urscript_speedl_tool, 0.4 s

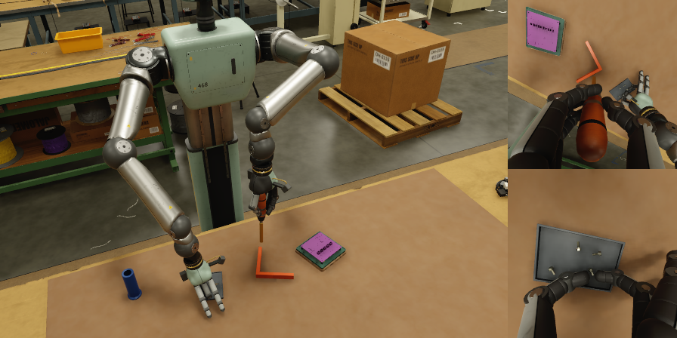R -217 1185 919, 17 99 0, 38 -6 -92, 6, tips 0 -13 129, 23 103 129, 0 11 130, -23 103 129. L -14 900 1013, -2 100 -3, -62 -3 -79, 22, tips 0 22 145, 23 4 141, 0 -18 146, -23 -11 147. Base. Camera 1190, -3 59 81, 100 5 0

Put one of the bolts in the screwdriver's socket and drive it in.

speedl(in_tool([-0.007, 0.000, 0.007, 0.00, 0.00, 0.00]), a=5) # right
rq_move(242) # right
set_thumb([0.000, 0.000, 0.000]) # right
set_index([0.000, 0.000, 0.000]) # right
set_middle([0.000, 0.000, 0.000]) # right
set_ring([0.000, 0.000, 0.000]) # right
speedl(in_tool([0.000, 0.000, 0.000, 0.00, 0.00, 0.00]), a=5) # left
rq_move(240) # left
set_thumb([0.000, 0.000, 0.000]) # left
set_index([0.000, 0.000, 0.000]) # left
set_middle([0.000, 0.000, 0.000]) # left
set_ring([0.000, 0.000, 0.000]) # left
set_base([0.000, 0.000, 0.000])
